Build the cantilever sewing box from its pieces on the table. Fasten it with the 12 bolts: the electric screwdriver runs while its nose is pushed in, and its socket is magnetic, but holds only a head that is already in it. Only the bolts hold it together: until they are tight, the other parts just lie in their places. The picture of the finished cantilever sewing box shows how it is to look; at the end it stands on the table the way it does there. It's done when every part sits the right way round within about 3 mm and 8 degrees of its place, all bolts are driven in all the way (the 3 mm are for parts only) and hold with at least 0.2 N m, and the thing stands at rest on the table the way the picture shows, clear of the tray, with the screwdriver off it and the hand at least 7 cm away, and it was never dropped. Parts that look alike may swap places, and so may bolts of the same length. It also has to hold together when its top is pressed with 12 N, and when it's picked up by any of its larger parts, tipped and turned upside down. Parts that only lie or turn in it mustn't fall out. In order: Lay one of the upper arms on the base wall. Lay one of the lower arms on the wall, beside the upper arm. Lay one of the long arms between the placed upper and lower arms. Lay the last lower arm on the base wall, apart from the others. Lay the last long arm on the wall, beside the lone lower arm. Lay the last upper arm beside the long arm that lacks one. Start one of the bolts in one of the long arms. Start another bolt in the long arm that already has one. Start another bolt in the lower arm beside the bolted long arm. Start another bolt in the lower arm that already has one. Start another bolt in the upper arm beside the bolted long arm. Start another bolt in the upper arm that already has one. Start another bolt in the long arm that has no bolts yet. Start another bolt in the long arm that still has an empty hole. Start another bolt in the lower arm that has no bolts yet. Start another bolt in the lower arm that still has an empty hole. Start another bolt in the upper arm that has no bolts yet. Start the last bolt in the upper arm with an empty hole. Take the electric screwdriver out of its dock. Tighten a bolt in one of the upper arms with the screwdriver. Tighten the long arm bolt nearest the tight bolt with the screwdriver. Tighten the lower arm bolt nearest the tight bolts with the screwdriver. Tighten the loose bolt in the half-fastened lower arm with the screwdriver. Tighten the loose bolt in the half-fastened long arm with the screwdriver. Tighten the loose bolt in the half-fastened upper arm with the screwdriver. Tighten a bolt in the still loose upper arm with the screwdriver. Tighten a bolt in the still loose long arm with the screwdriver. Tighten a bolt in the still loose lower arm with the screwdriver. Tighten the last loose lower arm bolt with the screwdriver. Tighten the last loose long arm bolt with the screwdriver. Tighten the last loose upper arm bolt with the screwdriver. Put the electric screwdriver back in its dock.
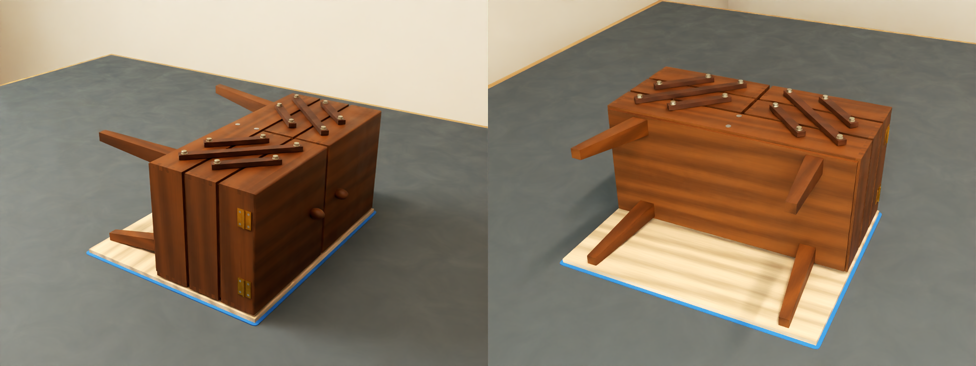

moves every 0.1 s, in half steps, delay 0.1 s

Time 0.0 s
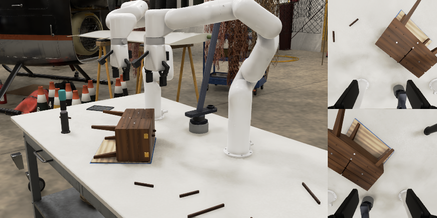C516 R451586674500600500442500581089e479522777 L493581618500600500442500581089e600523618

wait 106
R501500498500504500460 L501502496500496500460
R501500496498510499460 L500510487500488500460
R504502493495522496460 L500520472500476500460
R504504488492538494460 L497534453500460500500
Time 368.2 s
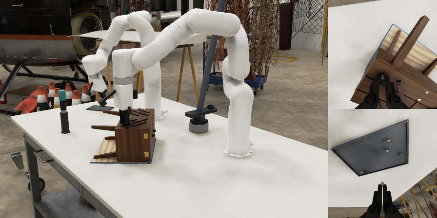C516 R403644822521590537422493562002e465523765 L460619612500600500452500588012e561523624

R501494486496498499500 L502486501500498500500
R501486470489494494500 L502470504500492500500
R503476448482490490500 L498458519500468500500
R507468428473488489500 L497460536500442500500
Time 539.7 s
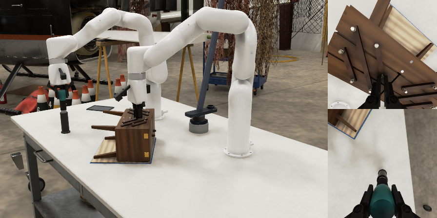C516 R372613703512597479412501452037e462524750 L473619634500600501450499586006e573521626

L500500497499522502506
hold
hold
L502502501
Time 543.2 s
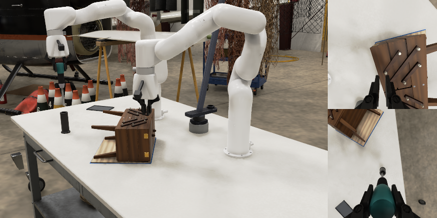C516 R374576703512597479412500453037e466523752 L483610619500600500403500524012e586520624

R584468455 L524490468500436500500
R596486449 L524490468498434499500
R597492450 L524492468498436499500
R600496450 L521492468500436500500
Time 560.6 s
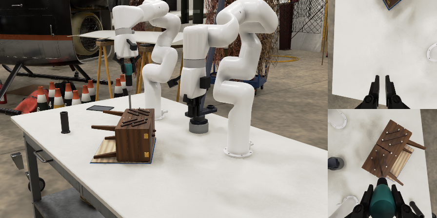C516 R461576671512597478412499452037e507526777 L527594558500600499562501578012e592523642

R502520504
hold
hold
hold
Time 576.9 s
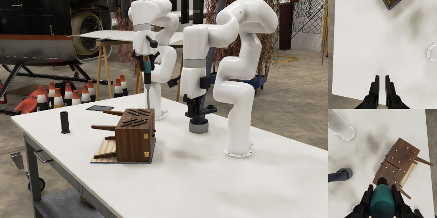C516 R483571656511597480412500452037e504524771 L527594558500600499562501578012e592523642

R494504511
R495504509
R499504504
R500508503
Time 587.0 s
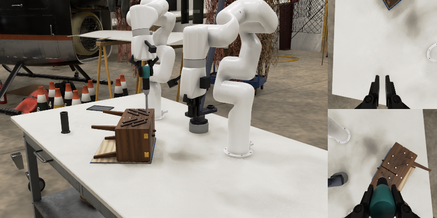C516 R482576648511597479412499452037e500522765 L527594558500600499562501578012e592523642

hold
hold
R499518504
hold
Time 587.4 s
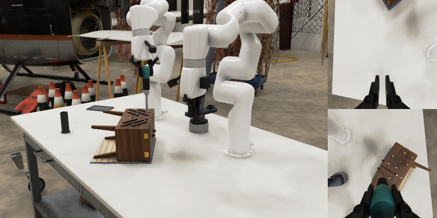C516 R482576648511597479412499452037e500522765 L527594558500600499562501578012e592523642

R499520504
R500520503
hold
hold
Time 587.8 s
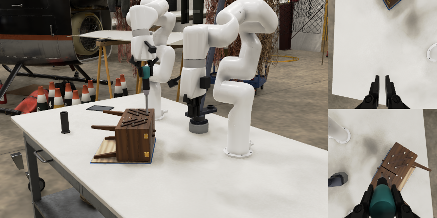C516 R482576648511597479412499452037e500522765 L527594558500600499562501578012e592523642

hold
hold
hold
hold
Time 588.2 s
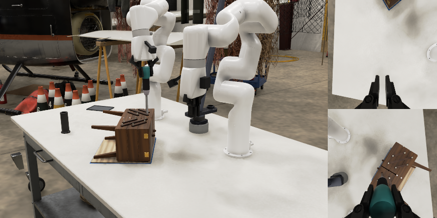C516 R482576648511597479412499452037e500522765 L527594558500600499562501578012e592523642

hold
hold
R499518504
hold
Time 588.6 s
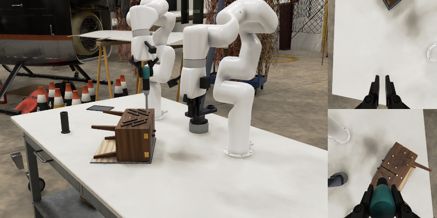C516 R482576648511597479412499452037e500522765 L527594558500600499562501578012e592523642

hold
R500518503
hold
R499518504
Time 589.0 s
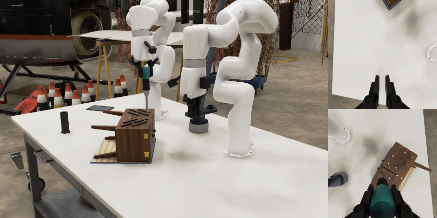C516 R482577648511597479412499452037e500522765 L527594558500600499562501578012e592523642

R499518504
hold
R500518503
hold
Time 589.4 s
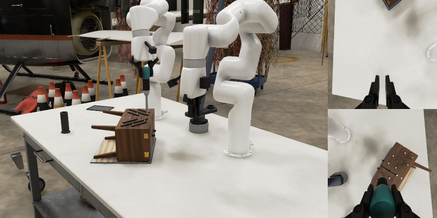C516 R482577648511597479413499452037e500522765 L527594558500600499562501578012e592523642

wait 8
R499518504
R499512504
R499506504
R500492503
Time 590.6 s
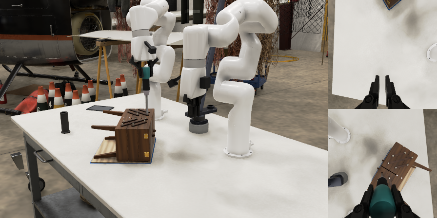C516 R482576648511597479412499452037e500522765 L527594558500600499562501578012e592523642

R500482503
R496476502
R488468498
R473480496
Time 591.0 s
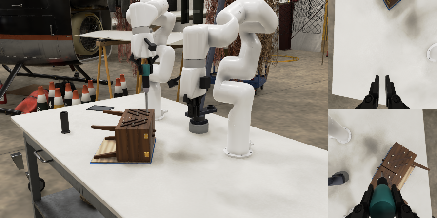C516 R481572648510597480412500452036e500522764 L527594558500600499562501578012e592523642

R459492493
R458494494
R468496495
R483498496
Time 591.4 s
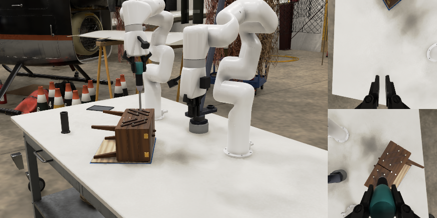C516 R474571647511597480412500452036e497521761 L527594558500600499562501578012e592523642

R488498498
R496496499
hold
hold
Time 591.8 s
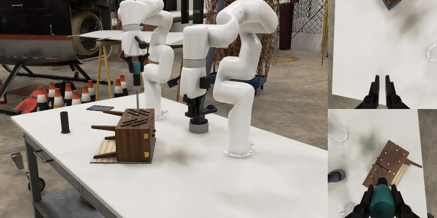C516 R472571646511597480412500452036e496521761 L527594558500600499562501578012e592523642

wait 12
R499500502
R495504506
R494506508
R494506508
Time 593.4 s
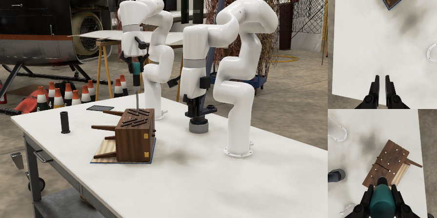C516 R471572647511597480412500452036e496521761 L527594558500600499562501578012e592523642

R498506506
R497506503
R499506502
R499508502
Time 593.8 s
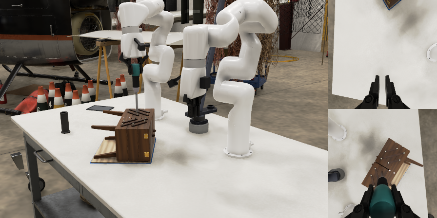C516 R470573648511597480412500452036e497521762 L527594558500600499562501578012e592523642

R500508503
R500510503
R500512503
R500516503
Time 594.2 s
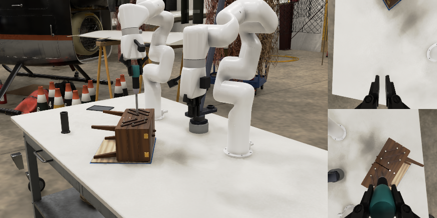C516 R470575648511597480412500452036e497521762 L527594558500600499562501578012e592523642

R500520503
R500522503
R502522504
hold
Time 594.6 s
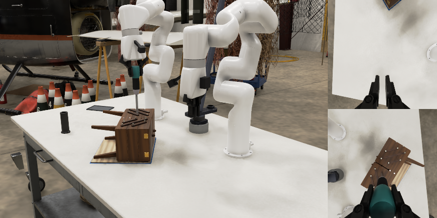C516 R471576648511597479412500452036e497521762 L527594558500600499562501578012e592523642

R500522503
R500522503
hold
R502522504
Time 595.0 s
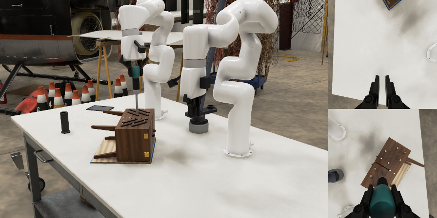C516 R471576649511597479412500452036e497521763 L527594558500600499562501578012e592523642

hold
R502522504
hold
hold
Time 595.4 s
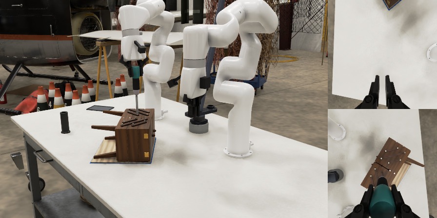C516 R471576649511597479412499452036e498521763 L527594558500600499562501578012e592523642

hold
R500522503
hold
hold
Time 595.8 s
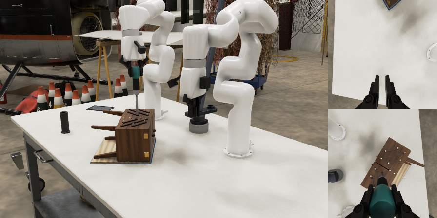C516 R471576649511597479412500452036e498521763 L527594558500600499562501578012e592523642

R502522504
hold
R500522503
R500522503
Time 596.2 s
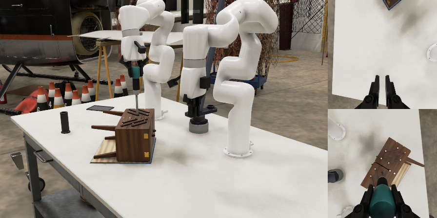C516 R471576649511597479412499452036e498521763 L527594558500600499562501578012e592523642

hold
hold
hold
R502522504
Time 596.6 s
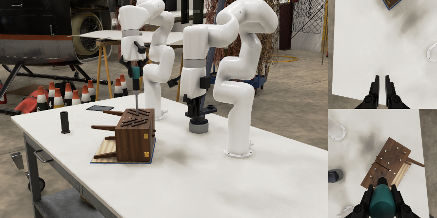C516 R471576649511597479412500452036e498521763 L527594558500600499562501578012e592523642

hold
hold
hold
hold
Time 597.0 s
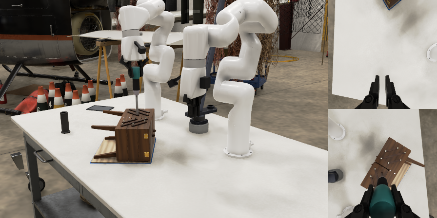C516 R471576649511597479412499452036e498521763 L527594558500600499562501578012e592523642

hold
hold
R500522503
R500524503
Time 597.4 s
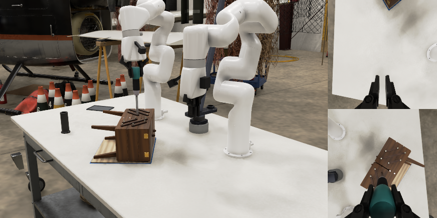C516 R471577649511597479413499452036e498521763 L527594558500600499562501578012e592523642

R499522504
hold
R502524504
hold
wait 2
